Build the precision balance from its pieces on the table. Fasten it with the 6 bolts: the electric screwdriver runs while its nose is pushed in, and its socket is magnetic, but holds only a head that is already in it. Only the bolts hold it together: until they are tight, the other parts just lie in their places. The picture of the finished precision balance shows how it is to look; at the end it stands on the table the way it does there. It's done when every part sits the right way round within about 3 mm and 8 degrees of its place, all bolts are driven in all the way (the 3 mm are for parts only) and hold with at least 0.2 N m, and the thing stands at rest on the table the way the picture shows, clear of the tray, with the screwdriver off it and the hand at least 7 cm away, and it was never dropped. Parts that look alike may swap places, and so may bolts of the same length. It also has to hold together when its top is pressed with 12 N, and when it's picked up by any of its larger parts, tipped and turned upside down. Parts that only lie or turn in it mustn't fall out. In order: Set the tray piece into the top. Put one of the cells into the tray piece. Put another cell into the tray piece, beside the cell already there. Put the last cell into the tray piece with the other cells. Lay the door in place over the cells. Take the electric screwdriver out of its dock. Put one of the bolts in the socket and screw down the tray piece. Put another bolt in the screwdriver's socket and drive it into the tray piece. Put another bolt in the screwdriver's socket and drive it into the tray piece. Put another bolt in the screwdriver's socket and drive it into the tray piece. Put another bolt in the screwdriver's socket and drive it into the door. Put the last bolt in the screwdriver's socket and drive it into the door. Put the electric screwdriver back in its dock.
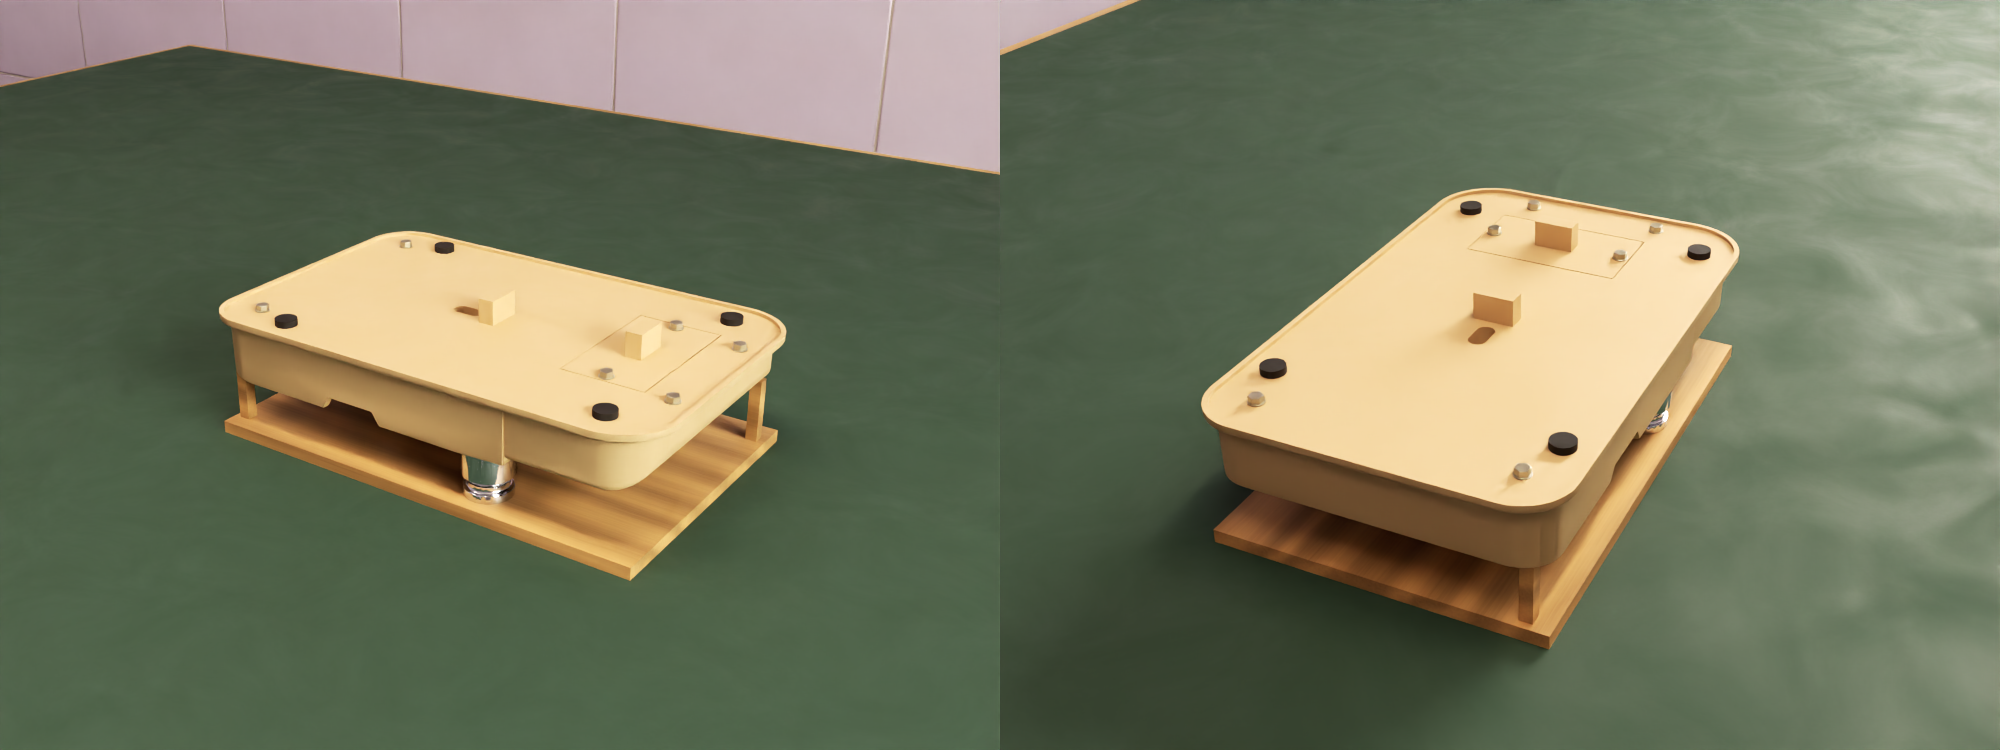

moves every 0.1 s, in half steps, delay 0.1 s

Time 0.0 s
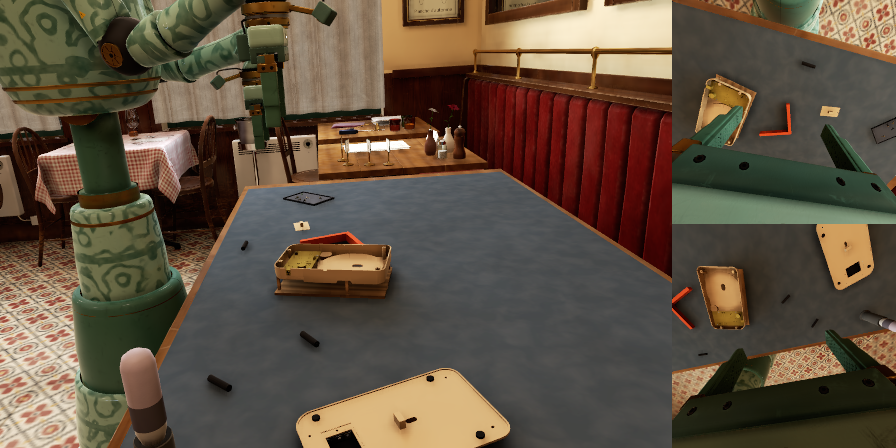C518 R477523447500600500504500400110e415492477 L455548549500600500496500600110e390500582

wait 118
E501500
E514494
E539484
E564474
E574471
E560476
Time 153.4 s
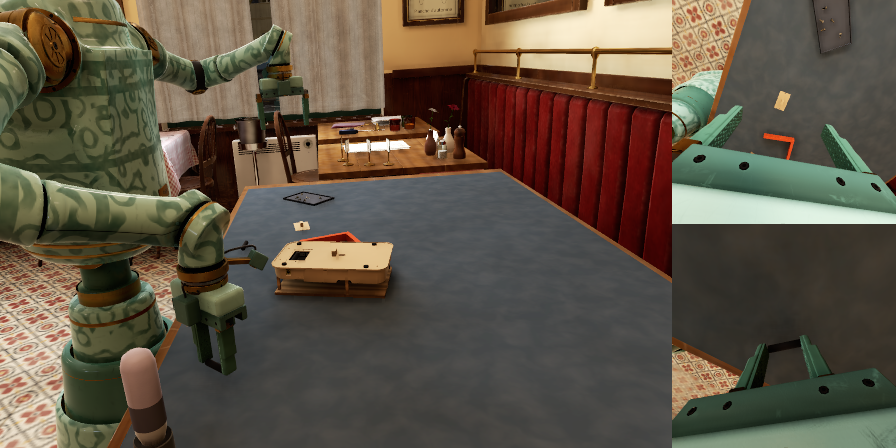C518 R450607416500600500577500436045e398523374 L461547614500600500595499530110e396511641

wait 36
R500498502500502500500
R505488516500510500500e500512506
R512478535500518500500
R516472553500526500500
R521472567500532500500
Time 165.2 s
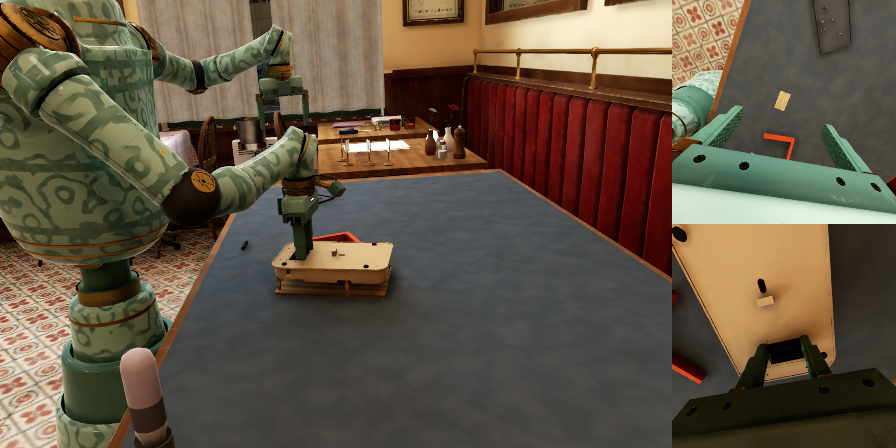C518 R477599505500600499480499402045e441549444 L461547614501600500595499530110e396511641

R500500500
hold
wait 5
R498500498
hold
R498502498
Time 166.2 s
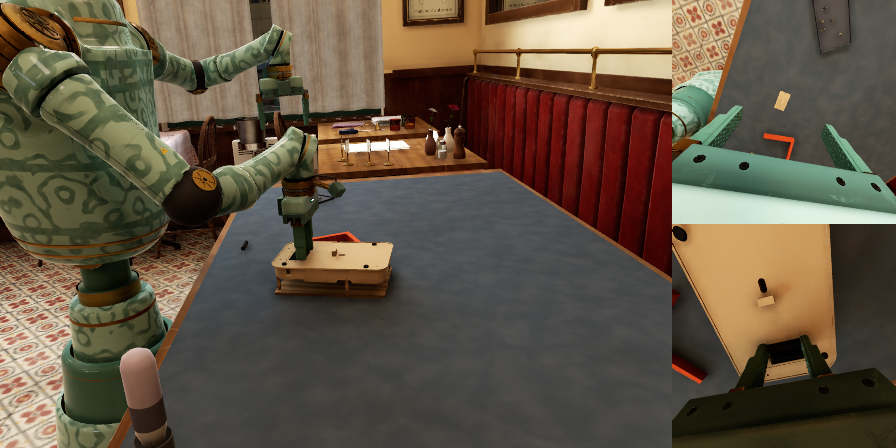C518 R477600505500600499480499402045e441549443 L461547614501600500595499530110e396511641

hold
R500502500
R500502500
R500502502
hold
hold
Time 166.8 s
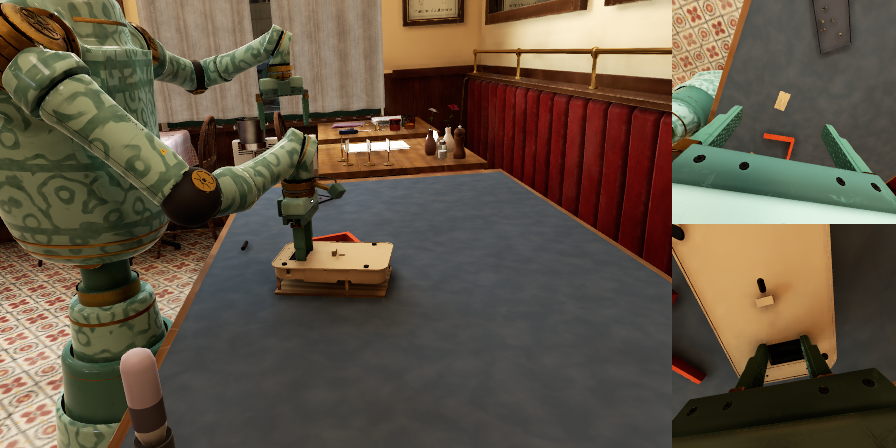C518 R477600505500600499480499402045e441549443 L461547613501600501595499530110e396511641

hold
hold
R498500500
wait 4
Re512488495
hold
hold
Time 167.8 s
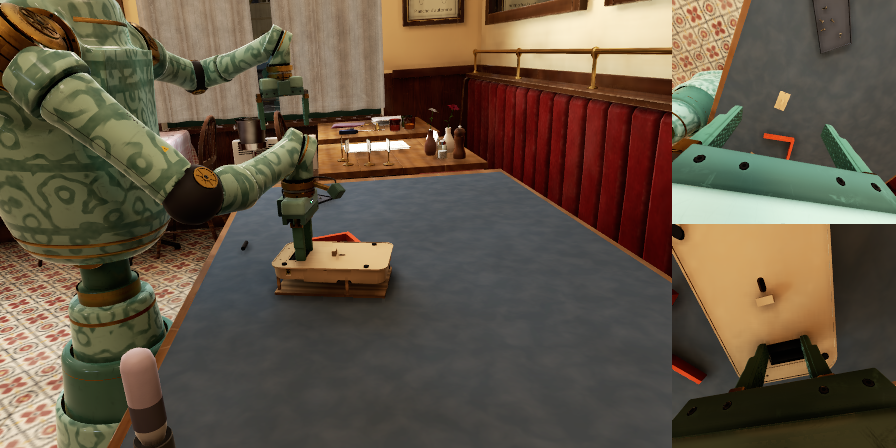C518 R477600505500600499480499402045e442548442 L461547614501600500595499530110e396511641

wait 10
R500498500500500500514
R500498500500500500504
hold
R500496500
R500490500
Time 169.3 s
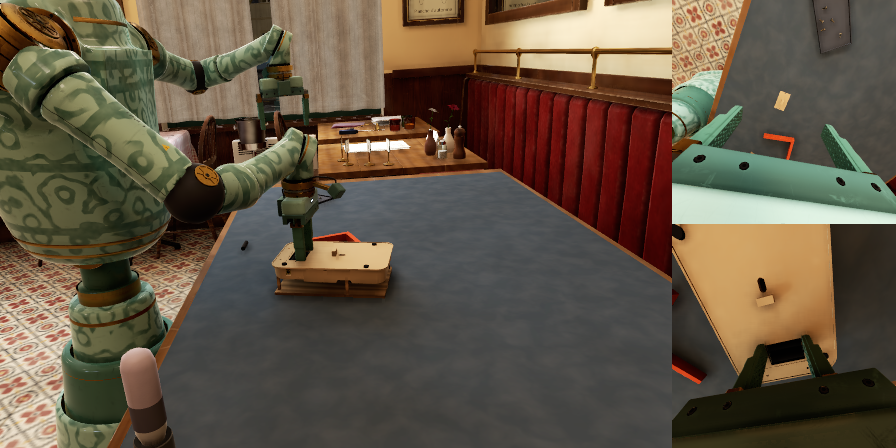C518 R477600505500600499480499402049e443547442 L461547614500600500595499530110e396511641

R498482498
R498474498
R500472500
R502476500
R500486500
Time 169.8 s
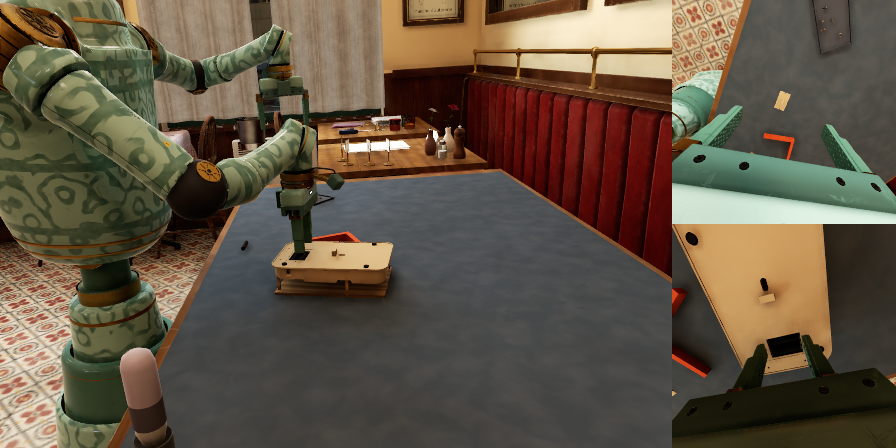C518 R477595505500600500480500402049e444546441 L461547614501600500595499530110e396511641

R500494498
hold
hold
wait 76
R498500500500500500491
R496504502502500506500
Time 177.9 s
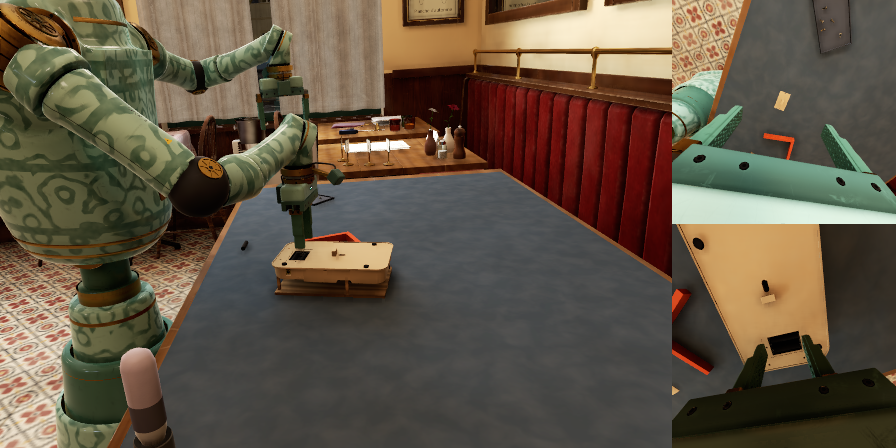C518 R477593505500600499480499402049e445545441 L461547614500600500595499530110e396511641

R494510502503500512486
R492510502503500512500
R490510502503498512500
R490510502503500514500
R488508501503500514492
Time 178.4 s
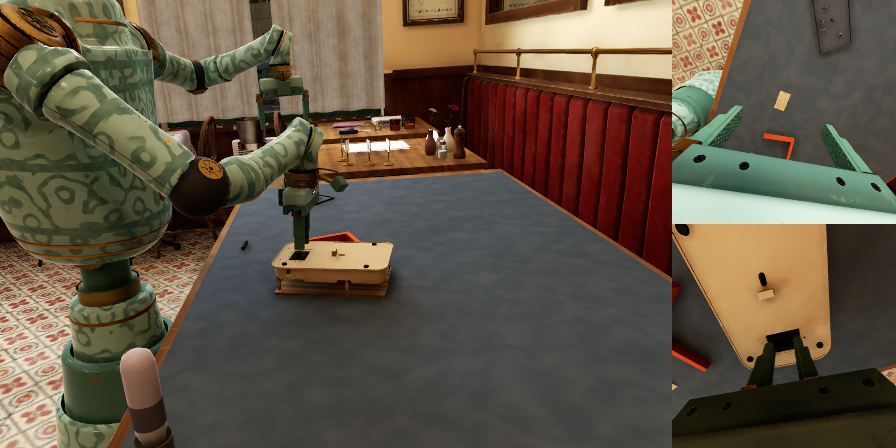C518 R476595506491600502480500402026e445545442 L461547614500600500595499530110e396511641

R492508502501500512500
R494508502502500510500
R494508500504500508500
R496510500502500504500
R500510500
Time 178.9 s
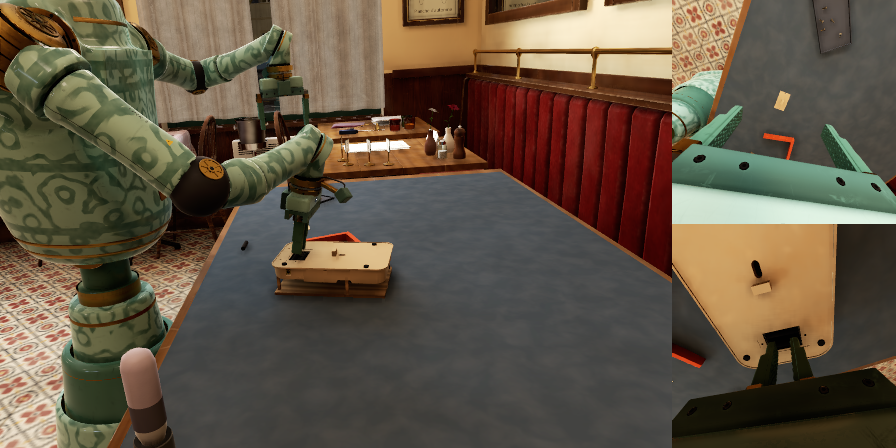C518 R474598506481598504480500402018e445545444 L461547614500600500595499530110e396511641

R500506500
R500504500
hold
R498502502
R498504502
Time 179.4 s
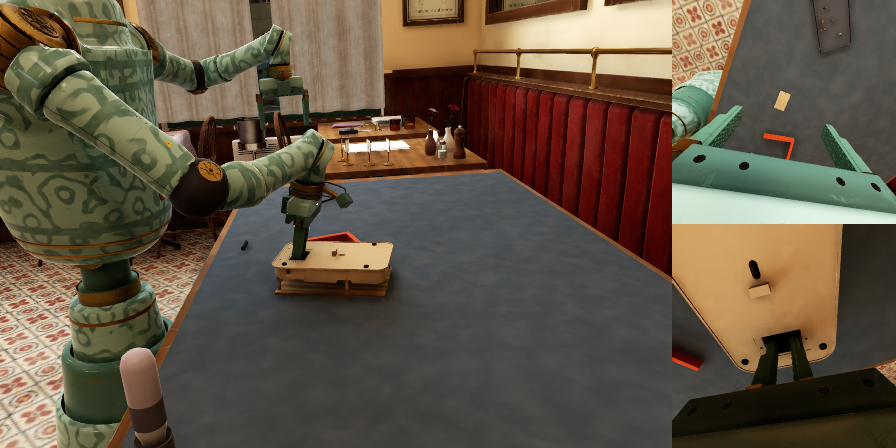C518 R474600506479598504480500402018e444546444 L461547614501600500595499530110e396511641

R500506500
hold
R500500500
hold
hold
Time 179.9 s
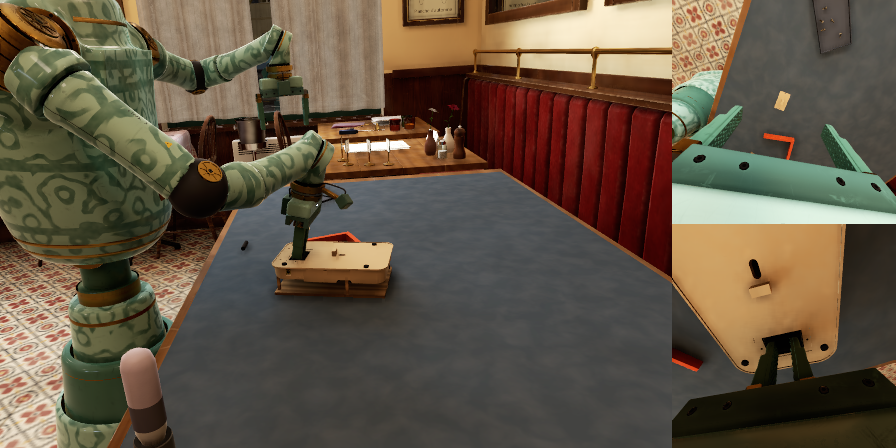C518 R474600506479598504481500402019e444546445 L461547614501600500595499530110e396511641

hold
hold
hold
hold
R500500500
R504500498
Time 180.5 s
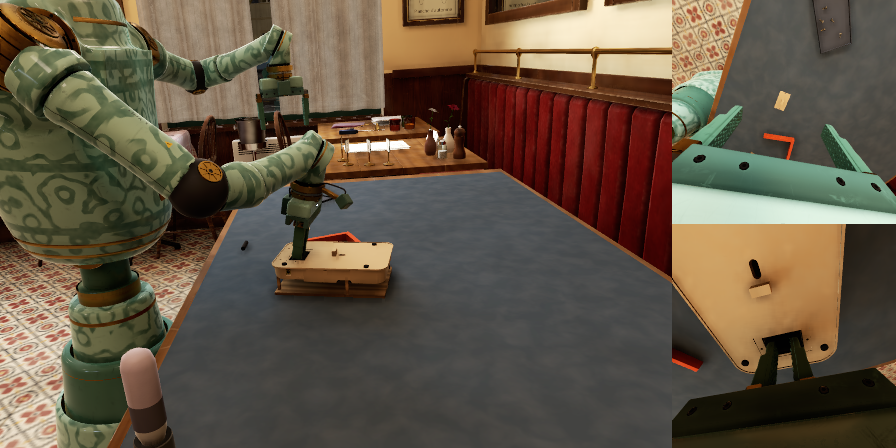C518 R474600506479598504481500402019e444546445 L461547614501600500595499530110e396511641

R508500498
R508502498
R506502498
hold
hold
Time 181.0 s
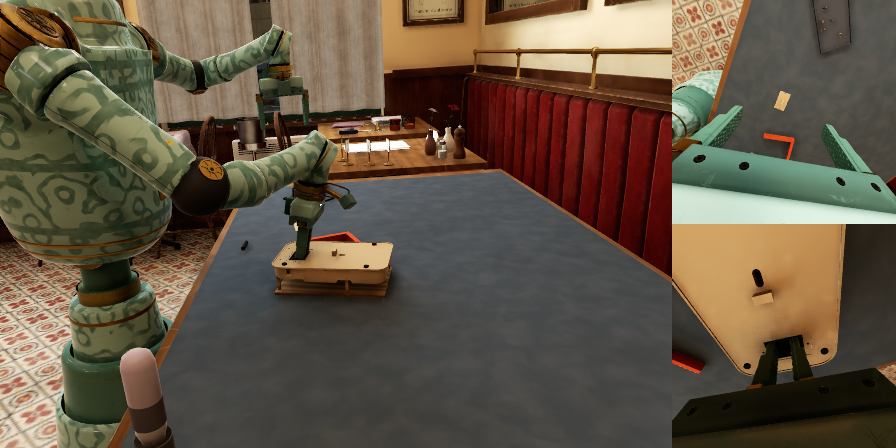C518 R476601506479598504481500402018e445546445 L461547614501600500595499530110e396511641

hold
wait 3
Re510488492
hold
R500498498
R498494498
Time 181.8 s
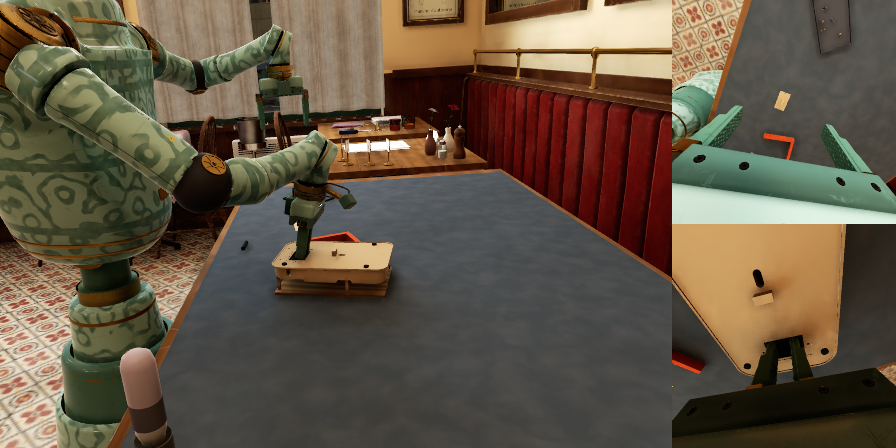C518 R476601506480598504481500402018e446544444 L461547614501600500595499530110e396511641

R498488500500500498509
R498482500498500492500
R498478500497500488515
R496476500497500484500
R496476500495500480506
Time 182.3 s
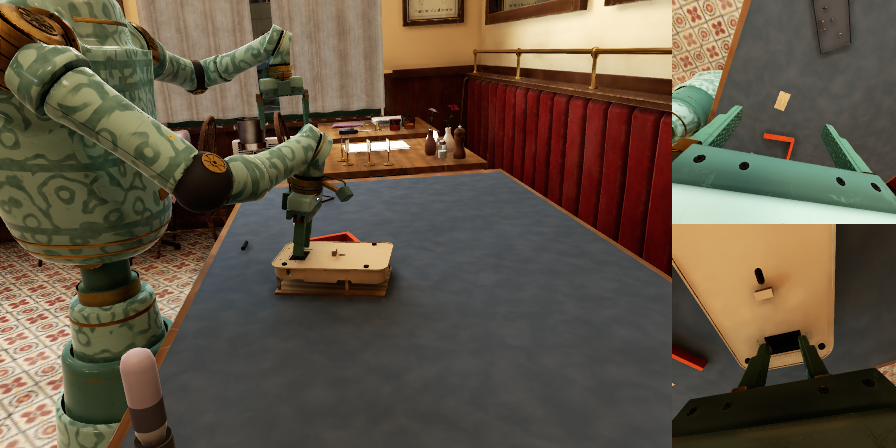C518 R475597506485599503481500402042e447543442 L461547614500600500595499530110e396511641

R498480498495500482500
R498484498497500486500
R498490500498500492500
R498496500500500496500
hold
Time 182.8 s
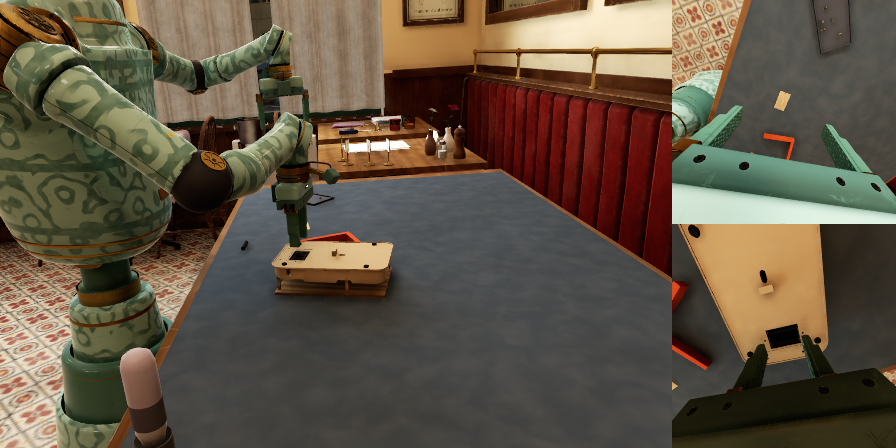C518 R475592506499600500480500402048e447542440 L461547614500600500595499530110e396511641

hold
R500500500
hold
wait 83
R498494494500496500500 L498500496500496500500
R499482480500486500500 L493504484500482500500
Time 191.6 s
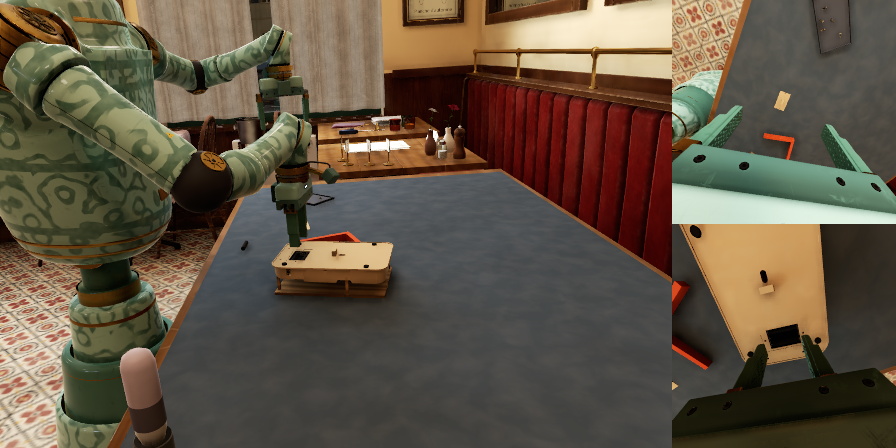C518 R475592506500600500481500402048e447543439 L461547613500600500595499531110e396511641

R498470464500476500500 L487510471500468500489
R495462446500468500500 L484522459500458500500
R493456432500462500500 L482536449500452500484
R496452422498456500500e497476428 L477550437500448500500
R498450414498456502500 L471562429498446500490
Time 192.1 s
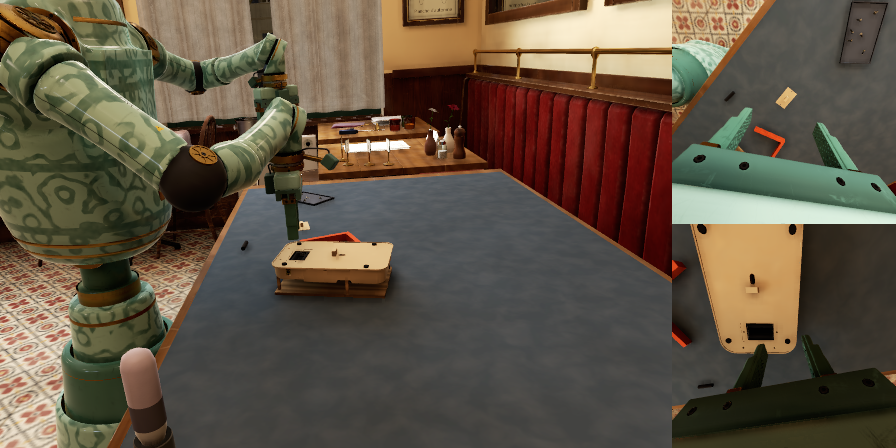C518 R474583493500600500509500400048e448539428 L457554603501600501579499562086e396511641

R498450406498458502500 L471570425498448500500e507548482
R499448402500460502500 L472576425500450500489
R497454402500462502500e472470419 L471578429500452500500
R495458402498464502500 L471578435498452500495
R495462402498466500500 L471580439498452500500
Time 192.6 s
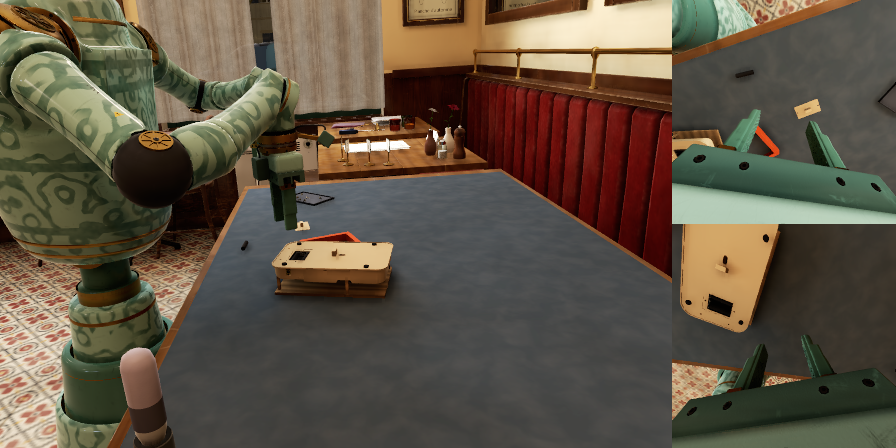C518 R473570467500600500545500411048e443530406 L450574584500600501541499591060e399524635

R495462404498466500500e453472432 L475578443500456500500e494564462
R493462402498464502500 L478572451500462500500
R493462400500464502500 L482564461500470498500
R491464395500462500500 L485554471500478498500
R489466395498460500500e437468445 L489540479500486500500
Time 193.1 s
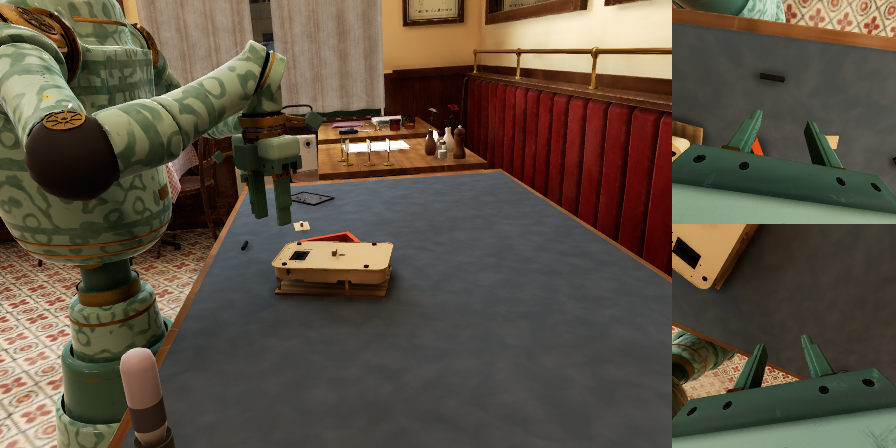C518 R472560443500600500569500428048e430522387 L444593571500600501508499600060e397540626

R493470396498458500500 L494520490
R497476400498460502500
R498482410498464502500
R498490424498470500500
R497498440500476500500e465486484
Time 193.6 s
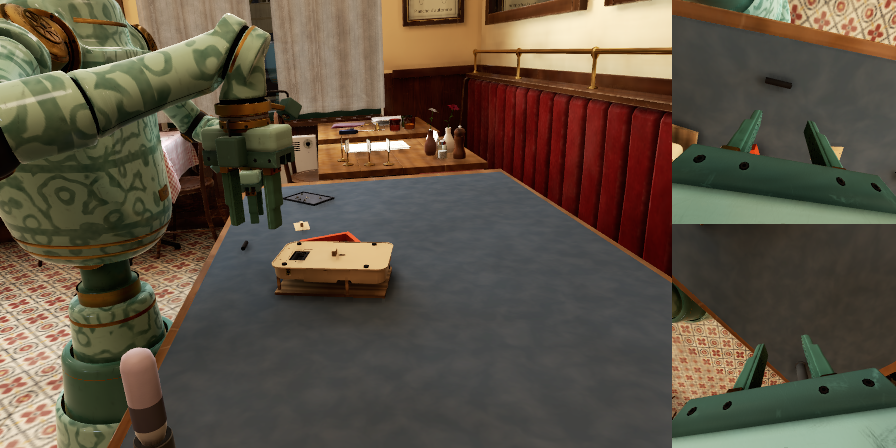C518 R470553415500600500592500461048e413513374 L443598569500600501502499600060e396544624

R498502458500484500500
R499502480498492500500
hold
hold
hold
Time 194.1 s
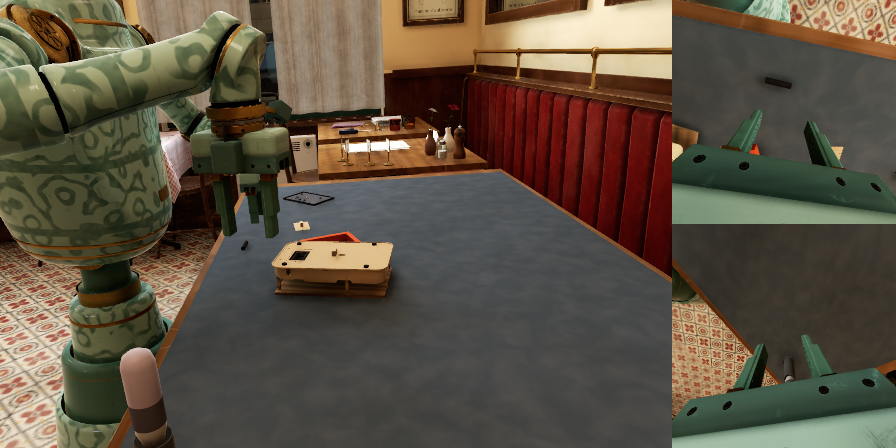C518 R470553407500600500596500470048e408510372 L443598569500600501502499600060e396544624

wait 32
L498500498
L492508496
L482520491
L474530489
L469538487
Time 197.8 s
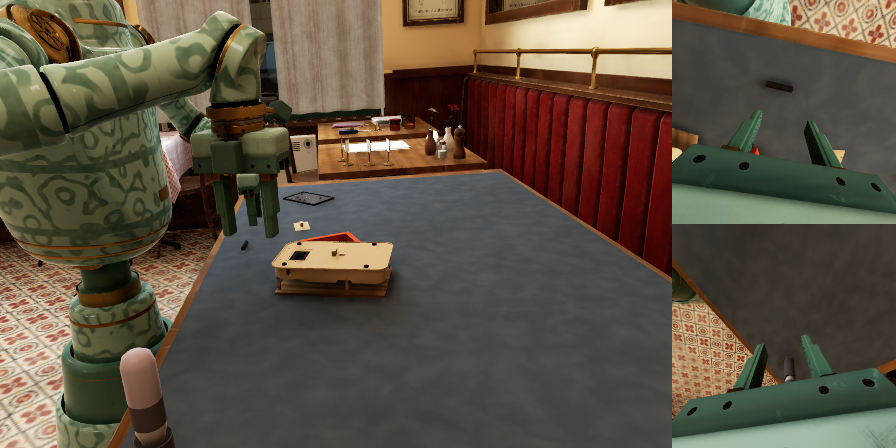C518 R470553407500600499595500470048e408510372 L441600568500600501502499600060e395545623

L467542486
L469540487e467514486
L480534491498500498500
L490528496
L498520500500500500500
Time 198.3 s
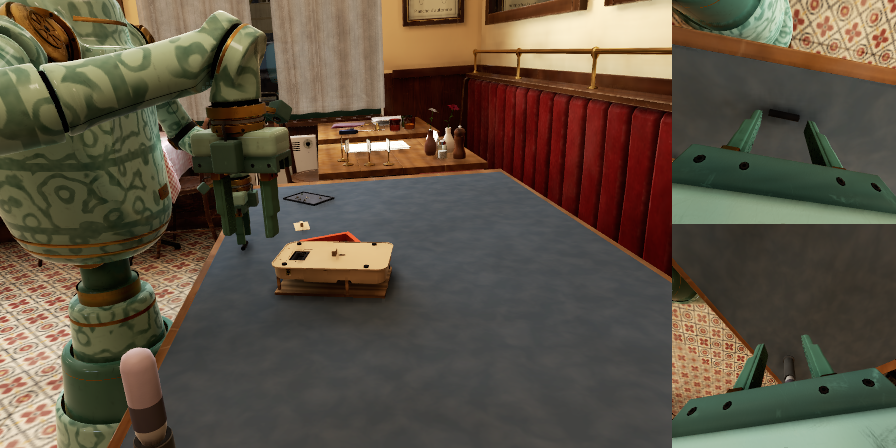C518 R470553407500600499595500470048e408510372 L434611564500600500502500600060e388549620

L500512500
L500506500
hold
hold
hold
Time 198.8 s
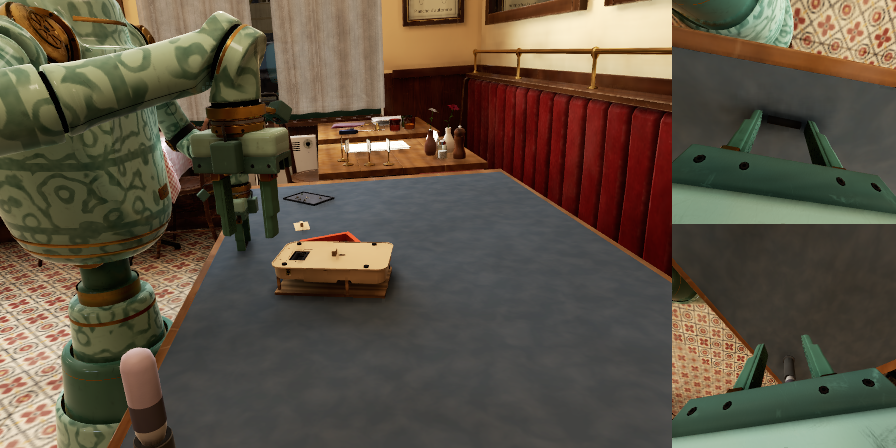C518 R470553407500600499595500470048e408510372 L433614564500600500502500600060e387550619

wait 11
L500498500
hold
L502496500
L500496500500500500460
L500496500500500500460
L500498500500500500460
L500500500500500500490
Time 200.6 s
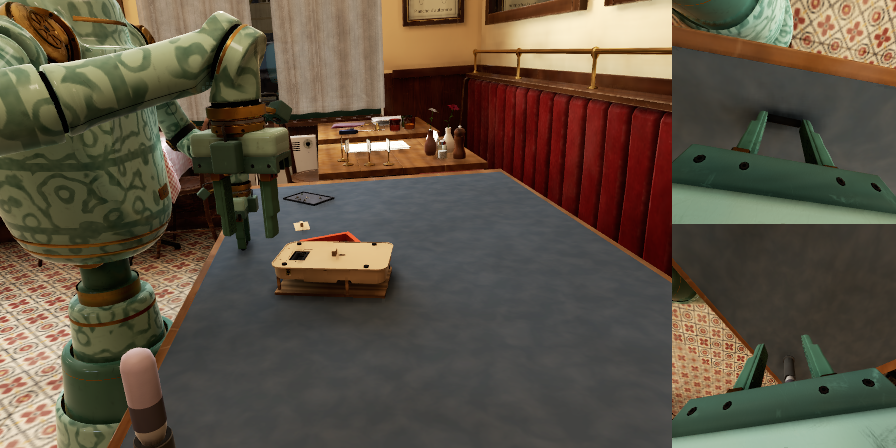C518 R470553407500600499595500470048e408510372 L434613564500600500502500600044e387549619

L500500500500500500490
L500496500500500500490
L500492500
L500482502
L498474502
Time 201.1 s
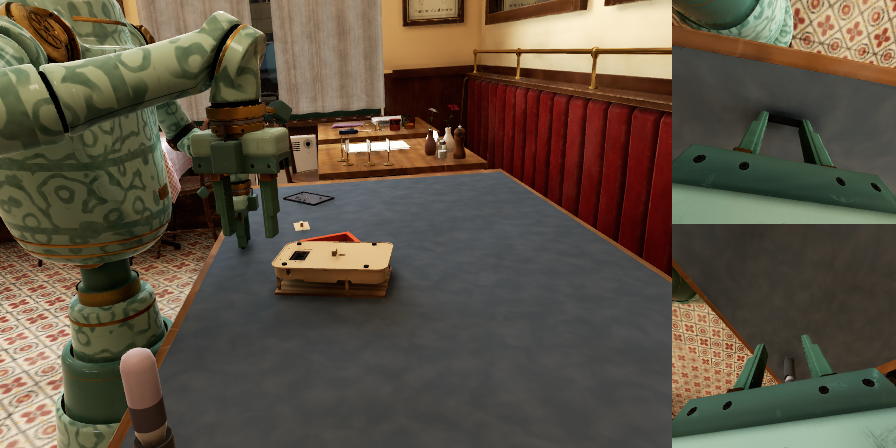C518 R470553407500600499595500470048e408510372 L434612564500600500502500600044e387549619

L498472502
L498474502
L498484500
hold
hold
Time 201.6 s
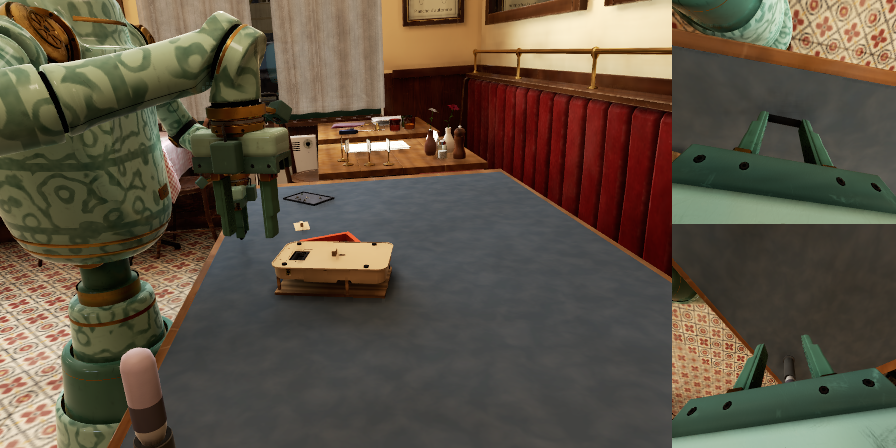C518 R470553407500600499595500470048e408510372 L433606565500600500502500600044e389547621

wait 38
L500498500500502500500
L504492496500514500500
L508484490500528500500
L509482486500542500500
L511482482500552500500
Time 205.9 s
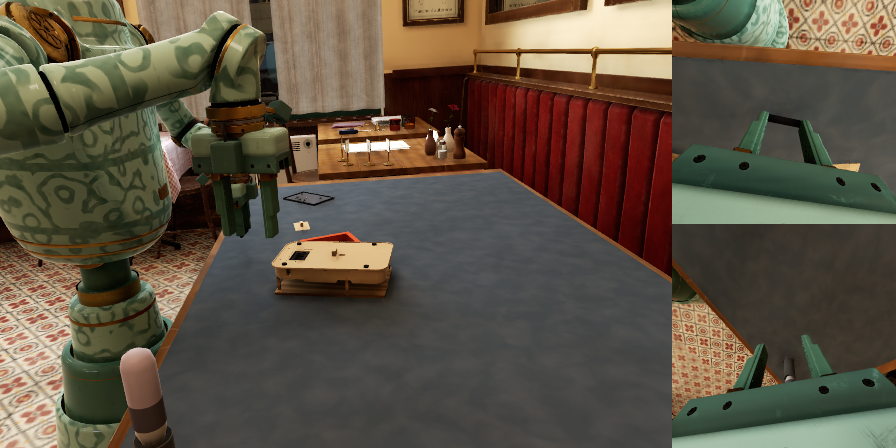C518 R470553407500600499595500470048e408510372 L435604563500600500517500599044e390547621

L515480477500562500500
L521480471500568500500
L524480465500570502500
L526480461500570502500e545514470
L530480459500572500500
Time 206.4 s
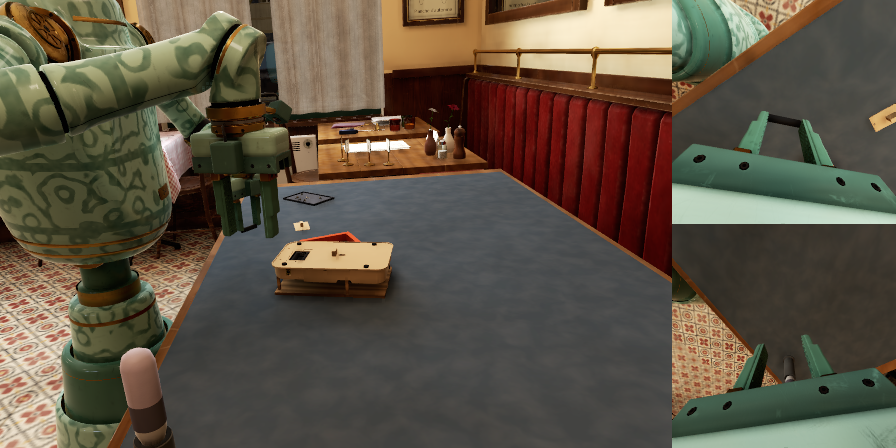C518 R470553407500600499595500470048e408510372 L440599555500600500571500571044e400548618

L532482457500570498500
L534484454500570500500
L534484450498570500500
L534484448498570500500e546508452
L534486450500570500500
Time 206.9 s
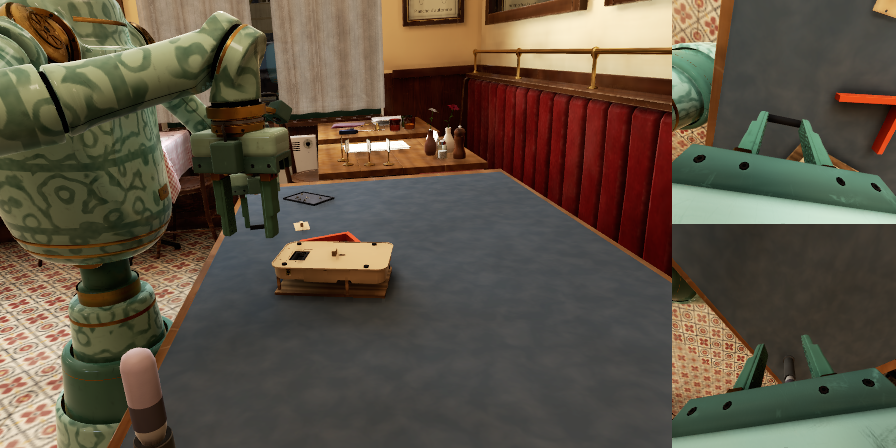C518 R470553407500600499595500470048e408510372 L449594543500600500599500511044e414550607

L536486450500572498500
L536486450498570498500e538502450
L534488450498570500500
L536490448500572500500
L534494448500572498500e527502441
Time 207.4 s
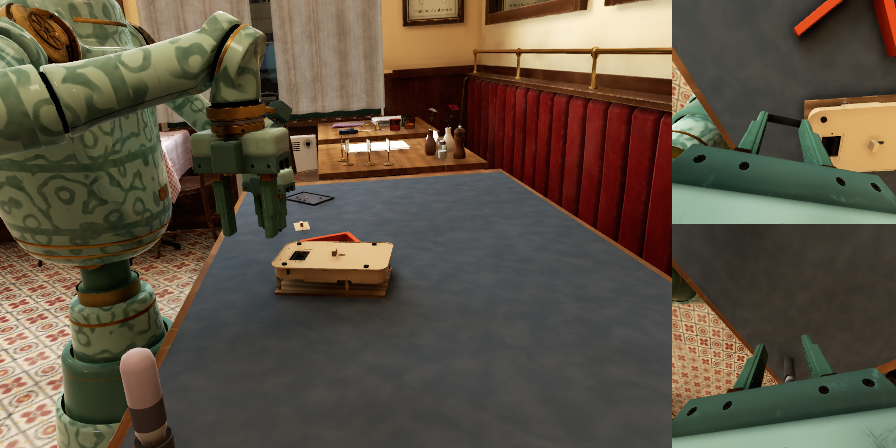C518 R470553407500600499595500470048e408510372 L459591529499600500584501446044e426551594

L532496447498572498500
L532496453498570498500
L532496457500572498500e518496451
L528498461500570498500
L524500463498568500500
